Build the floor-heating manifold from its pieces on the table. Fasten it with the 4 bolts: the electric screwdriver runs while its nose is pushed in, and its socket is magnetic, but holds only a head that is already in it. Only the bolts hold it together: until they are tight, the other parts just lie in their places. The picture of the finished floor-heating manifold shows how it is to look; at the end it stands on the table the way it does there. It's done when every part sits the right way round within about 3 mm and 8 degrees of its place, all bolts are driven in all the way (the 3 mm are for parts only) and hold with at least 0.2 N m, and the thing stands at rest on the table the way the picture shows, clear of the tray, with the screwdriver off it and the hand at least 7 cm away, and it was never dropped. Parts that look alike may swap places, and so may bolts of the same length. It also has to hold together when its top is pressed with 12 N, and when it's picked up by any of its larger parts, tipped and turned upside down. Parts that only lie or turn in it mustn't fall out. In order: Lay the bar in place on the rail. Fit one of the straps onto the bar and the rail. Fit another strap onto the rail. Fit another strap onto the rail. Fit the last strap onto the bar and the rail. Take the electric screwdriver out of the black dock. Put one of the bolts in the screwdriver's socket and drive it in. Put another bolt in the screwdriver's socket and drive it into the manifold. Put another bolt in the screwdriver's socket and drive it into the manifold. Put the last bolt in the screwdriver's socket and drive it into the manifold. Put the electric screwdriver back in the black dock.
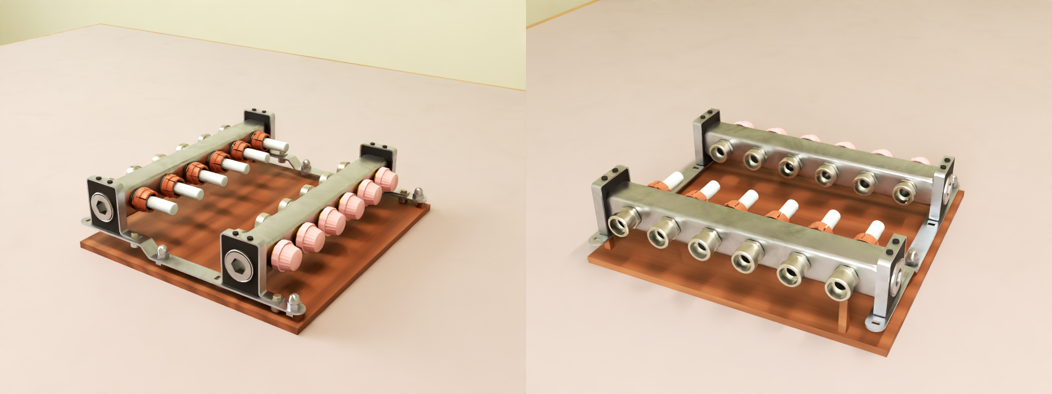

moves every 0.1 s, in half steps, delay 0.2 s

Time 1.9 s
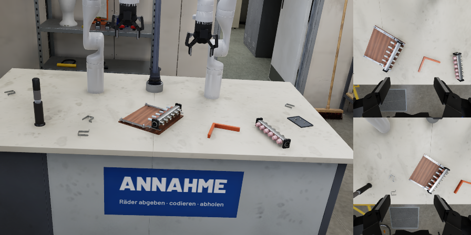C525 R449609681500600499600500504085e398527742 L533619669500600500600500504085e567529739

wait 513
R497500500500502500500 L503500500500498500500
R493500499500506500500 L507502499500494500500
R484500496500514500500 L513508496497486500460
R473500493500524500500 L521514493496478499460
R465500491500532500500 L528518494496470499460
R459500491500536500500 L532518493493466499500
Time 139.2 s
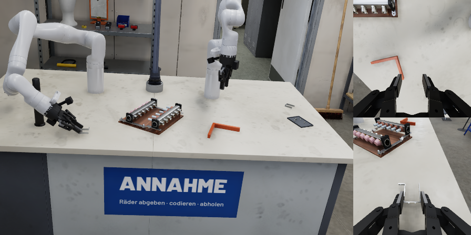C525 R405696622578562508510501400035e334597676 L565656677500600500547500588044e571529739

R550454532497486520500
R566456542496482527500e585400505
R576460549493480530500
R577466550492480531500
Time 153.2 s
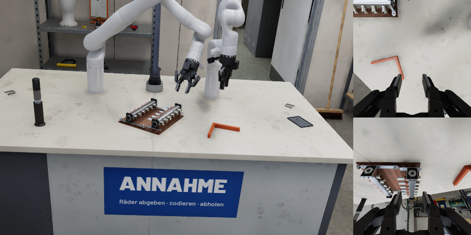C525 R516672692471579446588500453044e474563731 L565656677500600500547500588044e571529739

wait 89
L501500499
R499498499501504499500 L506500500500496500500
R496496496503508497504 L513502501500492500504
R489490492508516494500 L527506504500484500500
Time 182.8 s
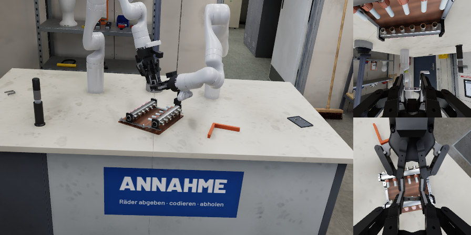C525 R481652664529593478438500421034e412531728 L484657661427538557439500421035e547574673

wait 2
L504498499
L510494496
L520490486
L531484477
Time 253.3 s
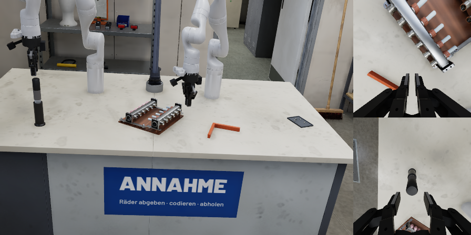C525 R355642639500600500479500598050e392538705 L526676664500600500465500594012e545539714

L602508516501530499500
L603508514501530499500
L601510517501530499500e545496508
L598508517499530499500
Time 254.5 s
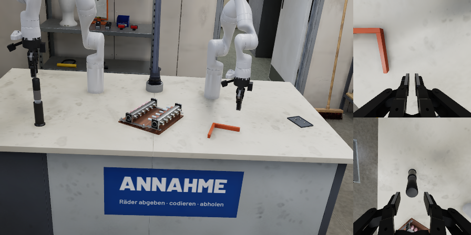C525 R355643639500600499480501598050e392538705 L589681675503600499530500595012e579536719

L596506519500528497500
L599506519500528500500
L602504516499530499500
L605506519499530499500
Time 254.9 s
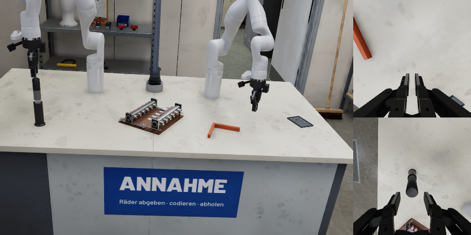C525 R355643639500600499480501598050e392538705 L612683679504600498552500586012e595539723

L603510517499530499500e580524533
L603510517500530500500e591532544
L601510517500530500500e597538558
L601508517499530499500e597544567
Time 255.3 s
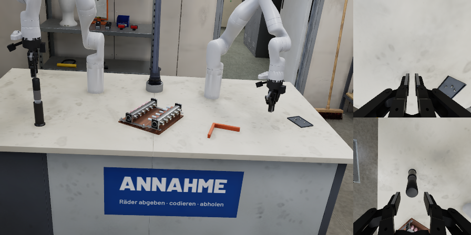C525 R355643639500600499480500598050e392538705 L631684681504600496567500574012e607542728

L601510517499528499500e594552570
L596510516499526499500e587556568
L581516515499524499500e577558558
L554526511499516499500e558552540
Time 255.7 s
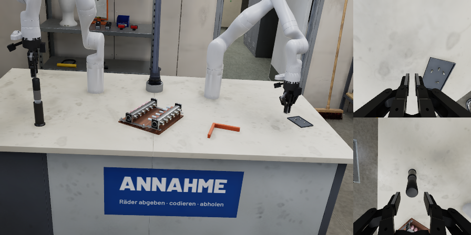C525 R355643639500600500480500598050e392538705 L652686685503600495582500557012e627552741

L528532505500508500500e541542521
L511526500e526528508
L504516499e513516504
L499508499500500497500
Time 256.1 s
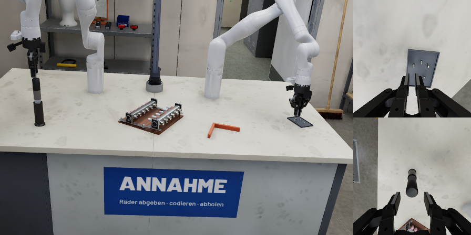C525 R355643639500600500480500598050e392538705 L665691687502600494588501547012e641563750

hold
hold
L500498500
hold
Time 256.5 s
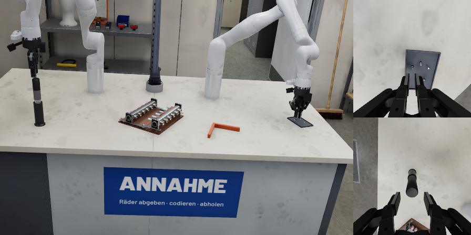C525 R355643639500600499480500598050e392538705 L665693687503600494589500546012e643565750

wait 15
R500504500
R500510500
R501524501501498499500
R503536500
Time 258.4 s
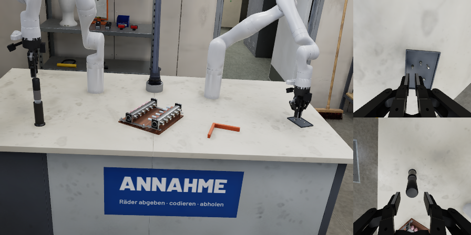C525 R355643639500600499480501598050e392538705 L665693687503600494589500546012e642564750

R503544500501500499500
R501544499
R500540500
R500532500
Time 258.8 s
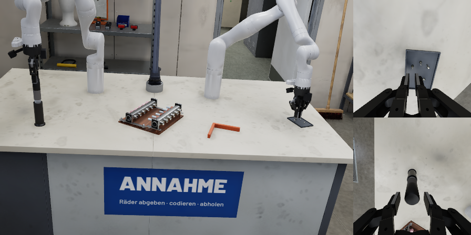C525 R355651639501600501479500598050e392540702 L665693687503600494589500546012e642564750

R500524500
R500516500
R500506500
hold
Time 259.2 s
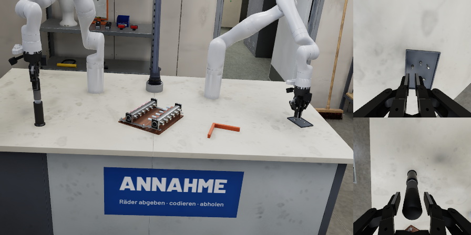C525 R355657639501600501479500598050e391542699 L665693687503600494589500546012e642564750

hold
R500500500500500500460
R500500500500500500460
R500500500500500500460
R500500500500500500460
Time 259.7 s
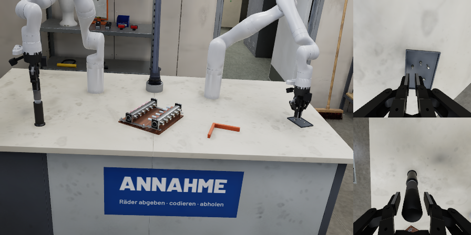C525 R355658639501600500479500598049e391542699 L665693687503600494589500546012e642564750

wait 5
R500500500
hold
hold
R500496500
R500490500
R500480500
R500468500
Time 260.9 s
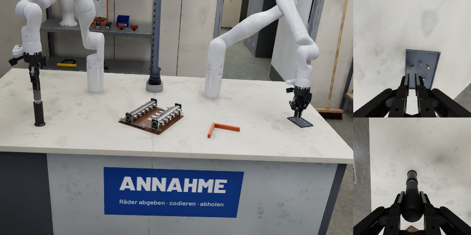C525 R355658639501600500479500598031e391542699 L665693687503600494589500546012e642564750

R501456499
R501446499
R500436500
R500434500
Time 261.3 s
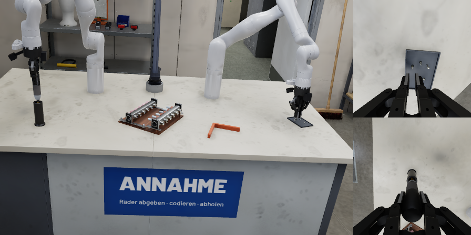C525 R356650639501600500479500598031e392540701 L665693687503600494589500546012e642564750

R500430500
R500428500
R499432501
R500442500
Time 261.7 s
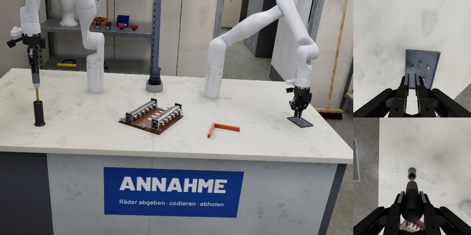C525 R356636639501600500479500598031e392538705 L665693687503600494589500546012e642564750

R500458500
R501474499
R500488500
hold
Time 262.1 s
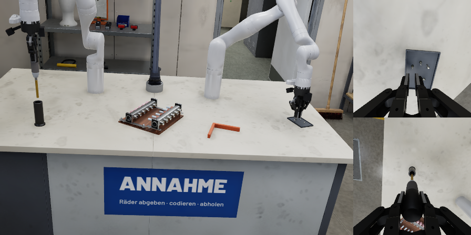C525 R356626639501600500479500598031e392537708 L665693687503600494589500546012e642564750

hold
hold
hold
hold
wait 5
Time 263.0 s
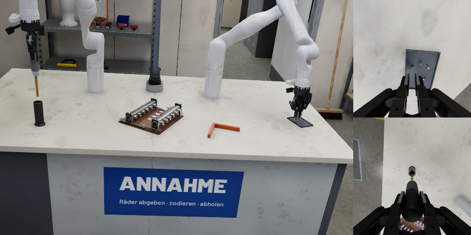C525 R356625639501600500479500598031e392537708 L665693687503600494589500546012e642564750

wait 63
L500502500
L500504500e509510508
L499508501500498500500
L501514504500496500500e513516510
L500518503500496500500
L500520503
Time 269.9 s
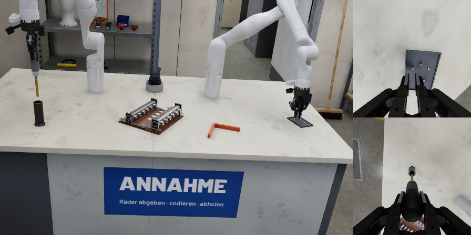C525 R356625639501600500479500598031e392537708 L665694687504600494588500547012e644566751

L500516500500498500500
L501516501
L500510500
L501506499
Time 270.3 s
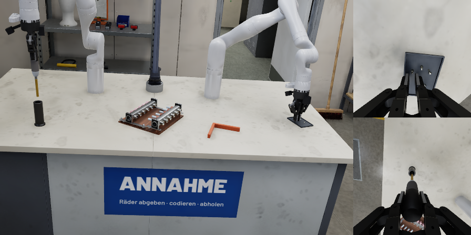C525 R356625639501600501479500598031e392537708 L665698688503600495587500549012e646568751

L500508500
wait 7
L500500500
L500492500
L499488501
L500488500
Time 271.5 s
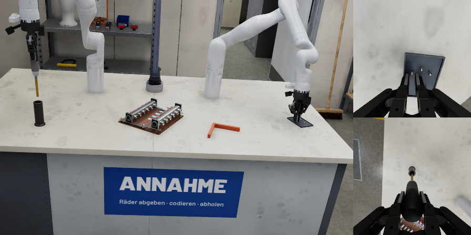C525 R356625639501600500479500598031e392537708 L665698688503600495587500549012e646569751

L500498500
L501506501
L501512501
L500514500
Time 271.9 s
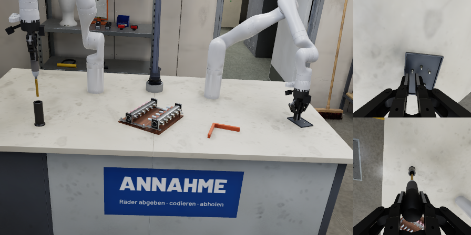C525 R356625639501600500479500598031e392537708 L665697688503600495587500549012e645568751

L499510499
hold
hold
hold
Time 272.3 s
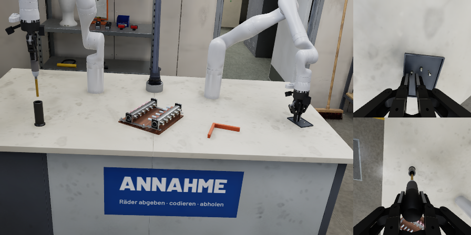C525 R356625639501600500479500598031e392537708 L665698688503600495587500549011e646568751

hold
hold
hold
hold
hold
L499506499
hold
L499508499
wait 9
L497508497
hold
hold
hold
hold
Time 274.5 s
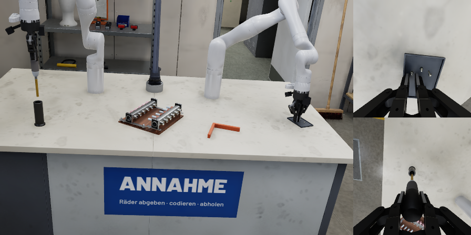C525 R356625639501600500479500598031e392537708 L665699688503600495587500549011e646569750

hold
L497506497499500501494
L497506497499500501494
L499506499500500500494
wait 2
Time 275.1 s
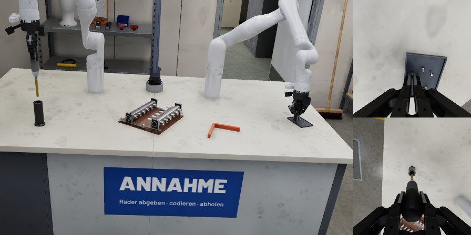C525 R356625639501600500479500598031e392537708 L665699687503600494587501549002e646569751

hold
hold
hold
hold
L500506503
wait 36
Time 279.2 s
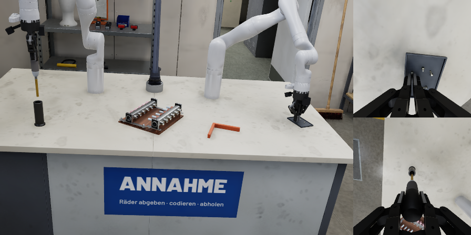C525 R356625639501600500479500598031e392537708 L665699687503600494587500549002e646569750

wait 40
R510500501499498501500 L501500504
R524500504497494500500 L503494503
R548500508496488499500 L500478503
R569502512496482499500 L497462497
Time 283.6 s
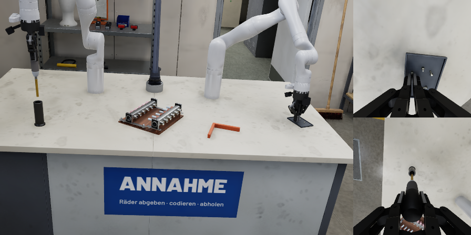C525 R356625639501600500479500598031e393537708 L665699687503600495587500549002e646569750

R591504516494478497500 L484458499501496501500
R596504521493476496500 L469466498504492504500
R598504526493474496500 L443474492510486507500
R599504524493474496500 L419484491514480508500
